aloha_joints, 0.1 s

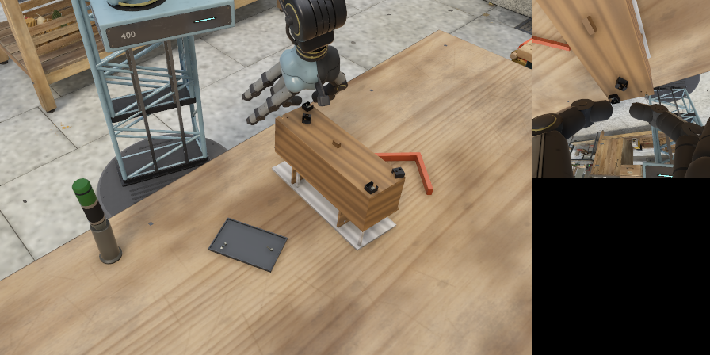R joints -26 32 -11 103 23 63 104, 593 242 991, -33 17 -93, -23 -97 -9, 21, tips 0 -23 158, 30 125 157, 0 21 161, -30 124 157. Torso joints 504. Base. Camera 1377 -184 1638, -65 28 -71, 39 92 0
[-0.455, 0.564, -0.198, 1.806, 0.403, 1.108, 1.817, 0.14, 0.000, -0.023, 0.158, 0.030, 0.125, 0.157, 0.000, 0.021, 0.161, -0.030, 0.124, 0.157, 0.504, 0.000, 0.000, 0.000]

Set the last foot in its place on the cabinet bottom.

[-0.448, 0.609, -0.226, 1.787, 0.476, 1.154, 1.977, 0.14, 0.000, -0.023, 0.158, 0.030, 0.125, 0.157, 0.000, 0.020, 0.160, -0.030, 0.124, 0.157, 0.504, 0.000, 0.000, 0.000]
